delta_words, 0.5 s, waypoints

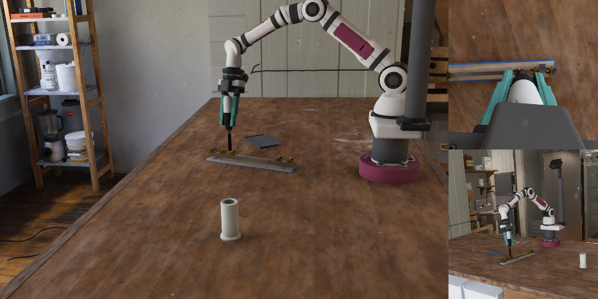R -4 377 1451, -14 97 -21, -81 0 58, 30. Camera 516, -1 31 95, 100 4 0

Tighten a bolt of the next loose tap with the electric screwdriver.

R down 3 tipaway 0 close 30
